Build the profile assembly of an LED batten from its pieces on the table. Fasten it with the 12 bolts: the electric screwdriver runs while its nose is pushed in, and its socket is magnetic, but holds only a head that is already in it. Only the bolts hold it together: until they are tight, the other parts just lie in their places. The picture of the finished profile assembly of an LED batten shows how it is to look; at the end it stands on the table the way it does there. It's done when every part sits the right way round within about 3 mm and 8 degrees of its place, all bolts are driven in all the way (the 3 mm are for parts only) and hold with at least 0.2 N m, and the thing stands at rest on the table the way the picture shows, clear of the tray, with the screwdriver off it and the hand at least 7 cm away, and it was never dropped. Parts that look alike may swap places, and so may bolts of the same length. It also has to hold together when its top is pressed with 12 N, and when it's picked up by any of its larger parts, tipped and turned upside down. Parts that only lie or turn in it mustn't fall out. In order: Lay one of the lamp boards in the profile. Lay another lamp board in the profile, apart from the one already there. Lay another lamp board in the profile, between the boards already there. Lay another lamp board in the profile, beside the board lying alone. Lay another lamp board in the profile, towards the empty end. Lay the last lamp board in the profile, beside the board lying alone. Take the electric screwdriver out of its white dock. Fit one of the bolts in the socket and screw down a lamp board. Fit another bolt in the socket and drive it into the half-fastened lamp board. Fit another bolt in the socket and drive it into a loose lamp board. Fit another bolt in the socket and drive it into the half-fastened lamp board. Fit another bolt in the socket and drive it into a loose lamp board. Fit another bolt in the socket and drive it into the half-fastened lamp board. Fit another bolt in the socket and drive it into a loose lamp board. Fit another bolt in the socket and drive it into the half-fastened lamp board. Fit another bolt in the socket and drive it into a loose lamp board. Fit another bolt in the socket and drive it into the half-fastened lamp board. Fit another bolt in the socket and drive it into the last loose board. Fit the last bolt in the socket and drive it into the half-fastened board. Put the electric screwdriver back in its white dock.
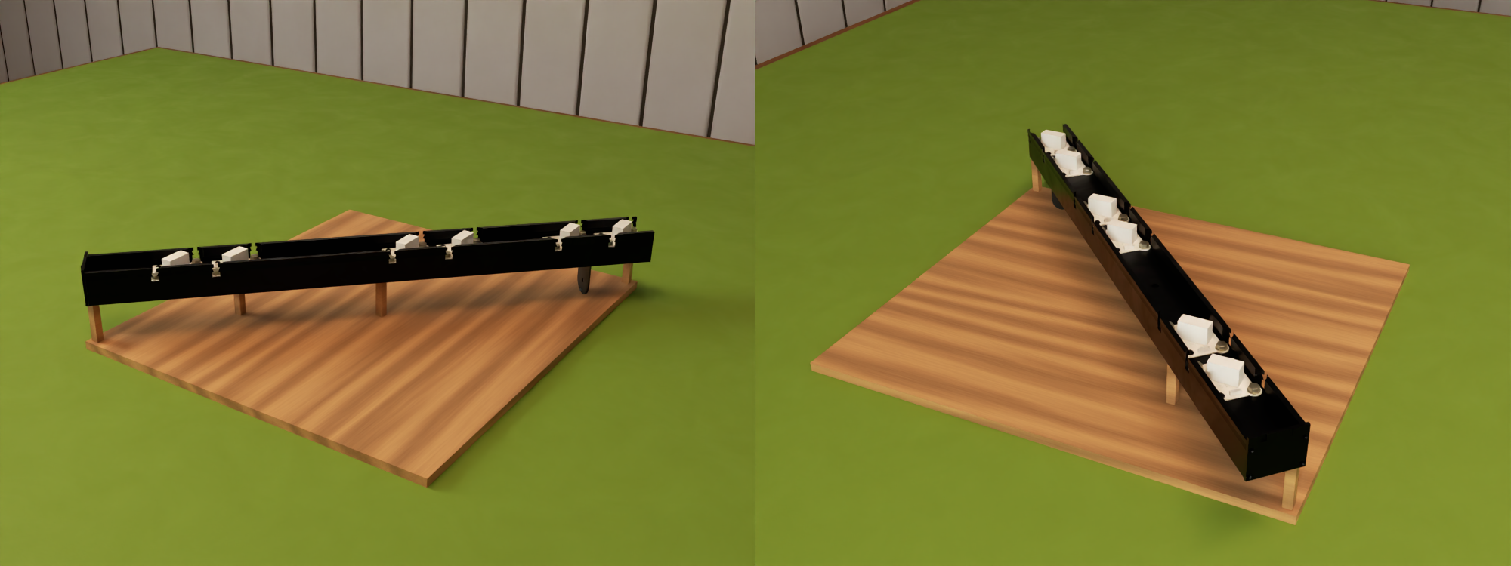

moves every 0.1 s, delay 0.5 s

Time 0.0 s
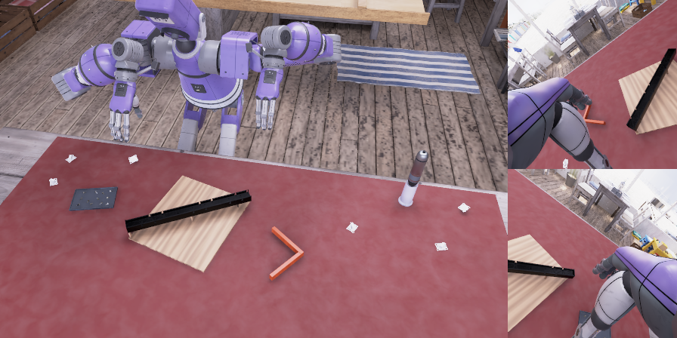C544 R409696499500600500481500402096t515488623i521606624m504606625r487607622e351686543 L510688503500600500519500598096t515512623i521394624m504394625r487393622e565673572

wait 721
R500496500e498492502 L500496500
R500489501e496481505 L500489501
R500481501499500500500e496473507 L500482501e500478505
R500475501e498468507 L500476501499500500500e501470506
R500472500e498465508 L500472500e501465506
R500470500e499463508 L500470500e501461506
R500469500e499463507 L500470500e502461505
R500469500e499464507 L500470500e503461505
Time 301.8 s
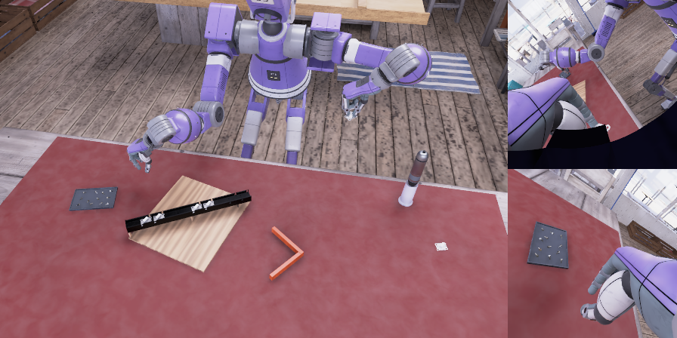C544 R405745504500600500410500543009t515530624i515563625m506544574r490540566e459727555 L576690507500600500598500481000t516462624i516443625m507456564r490458557e630677553

B499490500
B499492500
B499495500
hold
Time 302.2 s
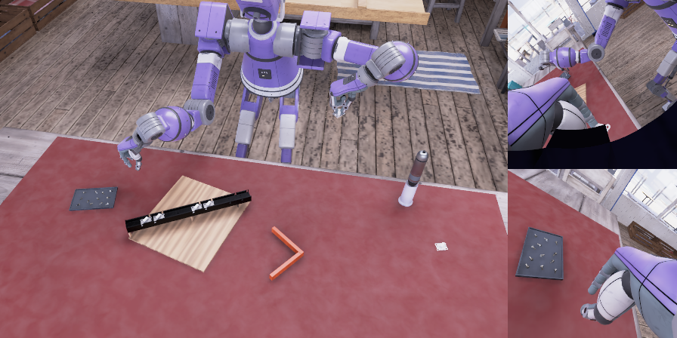C544 R397745507500600500410500543009t515530624i515563625m506544574r490540566e451727558 L567689510501600500598499481000t516462624i516443625m507456564r490458557e622677556

hold
hold
hold
hold
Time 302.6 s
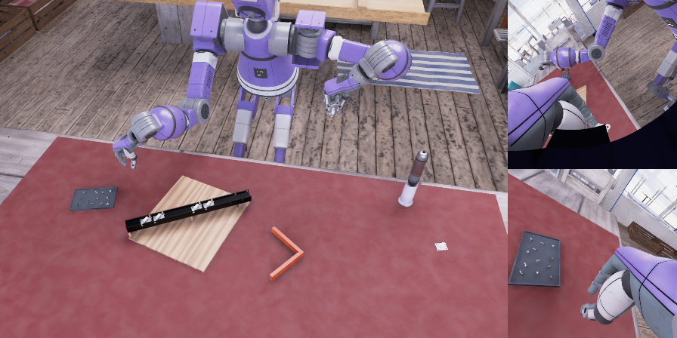C544 R393745508500600500410500543009t515530624i515563625m506544574r490540566e447727559 L563689511501600500598499481000t516462624i516443625m507456564r490458557e618677558

hold
hold
hold
hold
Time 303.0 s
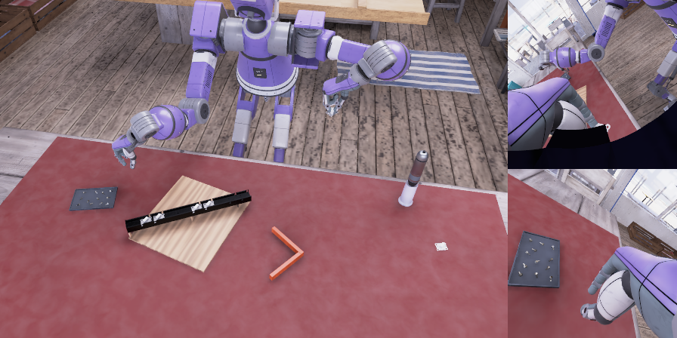C544 R393745508500600500410500543009t515530624i515563625m506544574r490540566e446727560 L563690511500600500598500481000t516462624i516443625m507456564r490458557e617677558

Lt500493497
hold
Lt500493498
hold
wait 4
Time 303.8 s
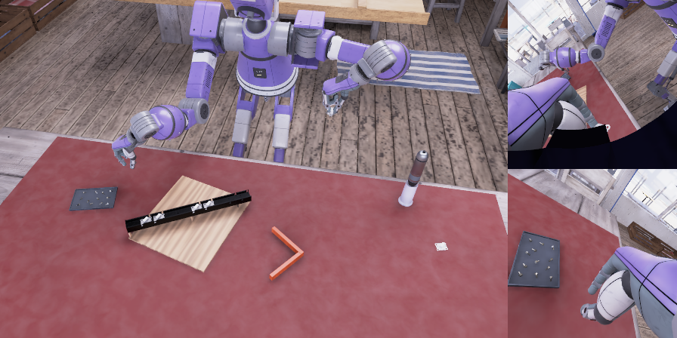C544 R393745508500600500410500543009t515530624i515563625m506544574r490540566e446727560 L563689512501600500598500481000t516462624i516443625m507456564r490458557e617677558

L499501499500498500500
L495502496500495500500
L489504491500489500500
L483508484500481500500
L478510479500476500500t501493498
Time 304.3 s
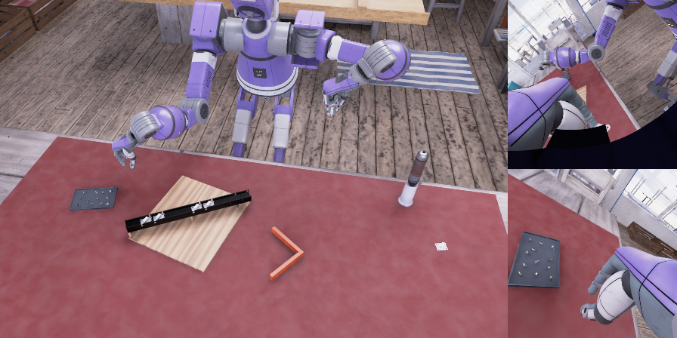C544 R393745508500600500410500543009t515530624i515563625m506544574r490540566e446727560 L563689512501600500598500481000t516462624i516443625m507456564r490458557e617677558

L474512478500474500500
L472513478499473500500
L473513477499472500500
L473512476499472501500
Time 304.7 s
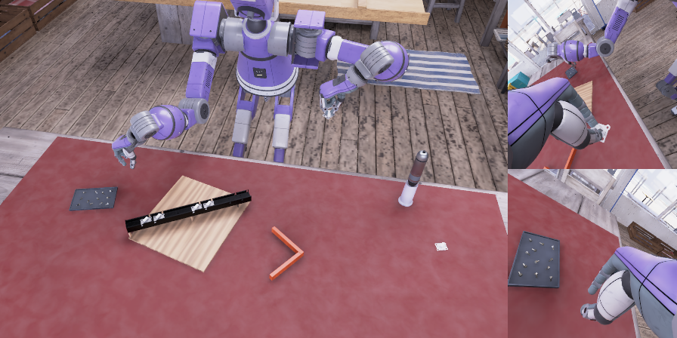C544 R393745508500600500410500543009t515530624i515563625m506544574r490540566e446727560 L559691508501600501600499494000t516462624i516443625m507456564r490458557e617677557

L474512477499472501500e490498489
Re500500500 L475513478499472500500
L475514479499472500500e485499484
L474516480499471500500
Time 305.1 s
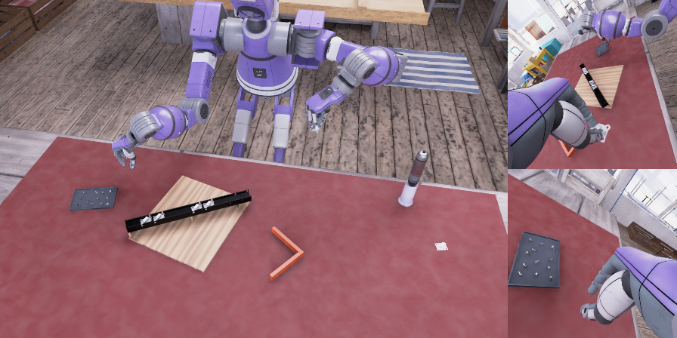C544 R393745508499600500410500543009t515530624i515563625m506544574r490540566e446727560 L548696499501600501594499533000t516462624i516443625m507456564r490458557e615678555

L473513482498471500500
L473518486499472500500
L473518488499472500500e472500478
L474519489500472500500
